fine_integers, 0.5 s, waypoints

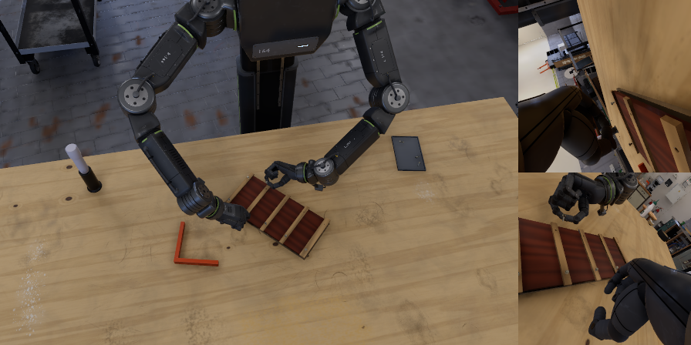R 511 -227 82, 0 0 -100, 12 99 0, 12, tips 14 22 90, 14 56 92, 5 36 62, -8 34 55, -18 33 50. L 383 -105 60, 26 -87 -42, 96 26 5, 0, tips 15 -33 90, 16 -43 92, 6 -37 59, -8 -34 52, -18 -33 47. Base. Camera 1070 -271 1200, -54 11 -84, 19 98 1
51064,-22665,8180,-1871,-31335,53,1175,1389,2208,9031,1428,5650,9165,543,3637,6232,-825,3356,5541,-1792,3291,5032,38323,-10524,5986,13009,16424,-7628,0,1544,-3301,9011,1592,-4329,9194,553,-3666,5887,-796,-3448,5209,-1798,-3302,4733,0,0,0

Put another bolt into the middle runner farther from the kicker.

51062,-22657,8182,-1871,-31336,64,1177,1382,2177,9007,1491,5730,9159,542,3637,6241,-828,3362,5541,-1784,3287,5032,37955,-10703,3705,13141,16330,-7690,24,1562,-3369,9001,1604,-4228,9156,549,-3678,5851,-798,-3451,5171,-1784,-3300,4742,-3,-19,0
